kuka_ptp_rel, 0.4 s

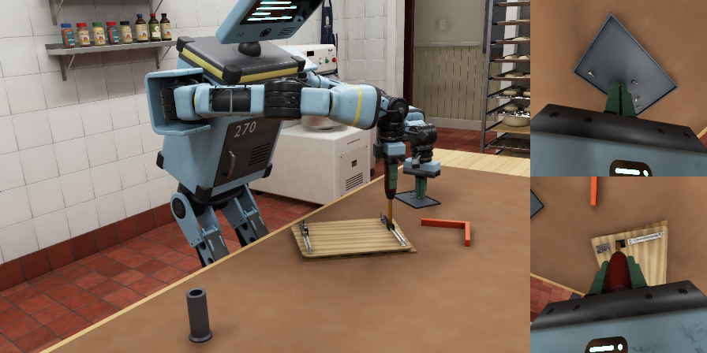R joints 117 -4 -103 62 99 -79 21, 543 66 913, 0 1 -100, 69 -72 -1, 30. L joints 79 58 -72 92 71 -79 122, 494 377 775, 0 0 -100, -100 3 0, 2. Torso joints 428. Base. Camera 1174 -1157 1352, -64 71 -29, 75 65 -6

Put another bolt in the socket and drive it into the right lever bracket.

R: PTP_REL {A1 0.13, A2 0.35, A3 0.03, A4 1.04, A5 -0.10, A6 0.07, A7 0.68}
R: GRIP(0.4)
L: GRIP(0.0)
